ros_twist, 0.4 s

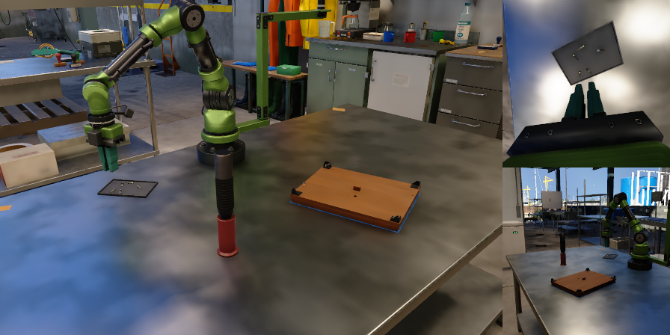R 29 -396 91, 0 1 -100, 88 47 0, 11. Camera 1079 -730 534, -71 57 -40, 63 78 -2

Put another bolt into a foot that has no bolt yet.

twist: {linear: {x: -0.041, y: -0.006, z: -0.051}, angular: {x: -0.04, y: -0.03, z: -0.46}}
gripper: {position: 0.011}
